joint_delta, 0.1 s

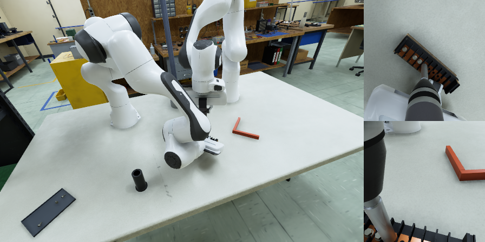R joints 9 43 18 115 60 66 28, 445 12 812, -57 73 -37, 78 62 1, 0. L joints -74 -7 120 138 9 39 14, 402 11 947, 0 1 -100, 43 90 1, 35. Camera 993 -254 1360, -78 21 -59, 31 95 -7

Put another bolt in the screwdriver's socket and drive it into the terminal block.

R501503499499500496499500 L499497502504505490497465
